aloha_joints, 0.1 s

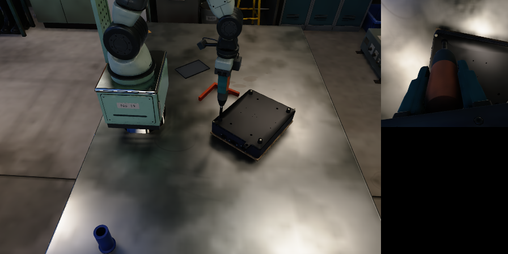R joints 5 17 -1 136 0 27 9, 318 -64 224, -1 0 -100, 26 96 0, 37. Camera 266 -872 831, -5 70 -71, 100 7 -1
[0.086, 0.292, -0.021, 2.381, 0.008, 0.473, 0.152, 0.39]

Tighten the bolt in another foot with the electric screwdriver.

[0.048, 0.297, -0.064, 2.382, 0.035, 0.468, 0.127, 0.00]
